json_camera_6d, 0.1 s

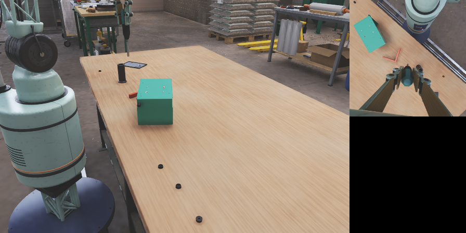R -238 -458 1290, 2 90 44, -82 -24 51, 34. Base. Camera 538, 0 -89 -46
{"arm": {"position": [-0.238, -0.458, 1.290], "rotation": [-0.565, 0.374, -0.735, -0.825, -0.239, 0.512], "gripper": 0.034}, "base": [0.000, 0.000, 0.000]}

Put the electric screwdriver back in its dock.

{"arm": {"position": [-0.266, -0.471, 1.332], "rotation": [-0.561, 0.384, -0.734, -0.828, -0.264, 0.495], "gripper": 0.020}, "base": [0.000, 0.000, 0.000]}
